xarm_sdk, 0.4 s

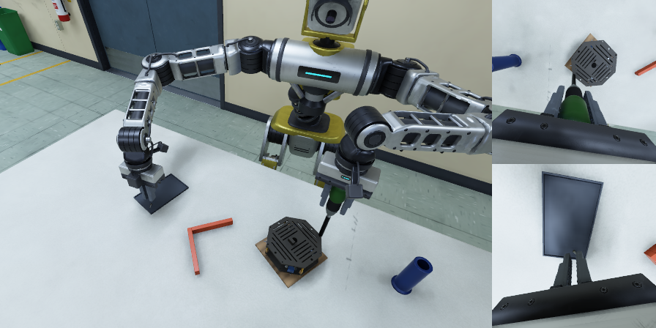R 465 -397 46, 4 0 -100, 1 100 0, 10. L 438 111 198, 2 0 -100, -17 -99 0, 36. Base. Camera 856 24 658, -70 -21 -68, -32 95 4
right.set_servo_cartesian([465.3, -397.4, 45.6, -179.9, 2.3, 179.4])
right.set_gripper_position(77)
left.set_servo_cartesian([438.3, 111.1, 198.5, 179.9, -1.1, -9.9])
left.set_gripper_position(281)
base.move(0.0, 0.0, 0.0)

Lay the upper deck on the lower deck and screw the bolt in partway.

right.set_servo_cartesian([465.2, -397.4, 45.7, -179.9, 2.3, 179.4])
left.set_servo_cartesian([437.9, 110.7, 197.0, 179.9, -1.1, -9.9])
left.set_gripper_position(205)
base.move(0.0, -0.1, 0.0)
